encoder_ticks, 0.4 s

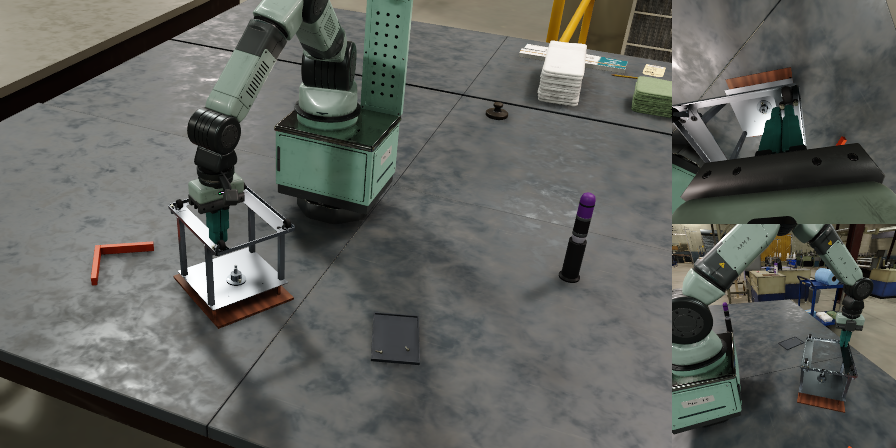R joints -12 43 -17 93 16 46 109, 531 -31 201, 1 -1 -100, 86 -52 1, 6. Camera 1627 648 1026, -79 -31 -53, -39 92 4
1913,2540,1850,3104,2232,2570,3287,6

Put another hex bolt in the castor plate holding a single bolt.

1913,2542,1850,3104,2233,2569,3286,21
